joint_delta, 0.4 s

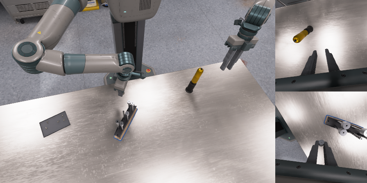R joints 85 37 -101 122 -98 87 26, 472 -168 135, -6 -11 -99, 86 -50 0, 18. L joints 93 74 -91 124 -93 77 -129, 524 371 262, 22 -13 -97, 2 99 -13, 30. Torso joints 740. Camera 922 -217 922, -48 15 -87, 25 97 3

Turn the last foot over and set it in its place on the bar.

R480707593564448245364482 L504499502499505505499500 T495
